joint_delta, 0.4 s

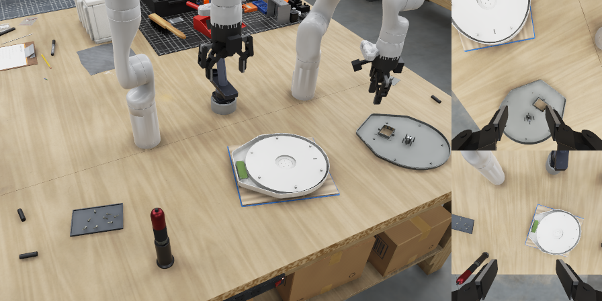R joints 10 3 -22 88 1 89 147, 342 -156 1154, 0 0 -100, 0 100 0, 85. L joints -36 16 -43 110 13 59 105, 408 341 979, 0 0 -100, -89 46 0, 59. Camera 1199 -571 1741, -67 32 -67, 44 90 0

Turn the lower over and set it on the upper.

L485524567541512429394503
